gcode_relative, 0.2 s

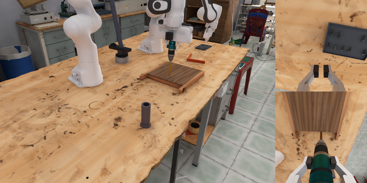R 457 -116 230, 0 -1 -100, 100 0 0, 35. L 405 613 84, -10 -10 -99, -10 99 -9, 10. Camera 935 -1072 560, -51 70 -50, 80 59 0

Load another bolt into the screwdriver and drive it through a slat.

T1 G91 G1 X0.0 Y0.0 Z0.0 A0.0 B0.0 C0.0 S0.3
T2 G91 G1 X-7.2 Y26.3 Z-12.8 A3.2 B-3.9 C-3.3 S9.9
